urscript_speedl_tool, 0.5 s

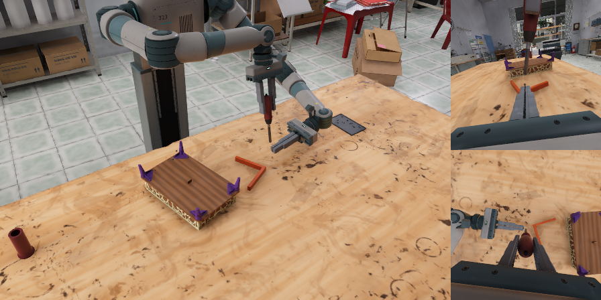R 152 689 1126, 13 97 -20, -83 0 -55, 35. L 192 861 1108, -81 19 -55, -56 0 83, 2. Base. Camera 1684, 0 62 79, 100 0 0

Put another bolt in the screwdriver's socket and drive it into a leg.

speedl(in_tool([-0.005, -0.017, 0.028, 0.00, 0.00, 0.00]), a=5) # right
rq_move(255) # right
speedl(in_tool([-0.001, 0.000, 0.000, 0.00, 0.00, 0.00]), a=5) # left
rq_move(255) # left
set_base([0.000, 0.000, 0.000])
